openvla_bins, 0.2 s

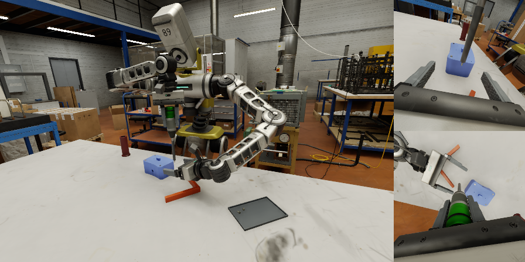R -97 -29 694, 5 96 27, -100 6 -4, 35. L -80 140 733, -73 6 68, 65 -24 72, 100. Base. Camera 406, -5 -96 -28

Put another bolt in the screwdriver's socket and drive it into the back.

124 121 138 129 148 134 57 120 130 136 120 136 120 232 128 128 128
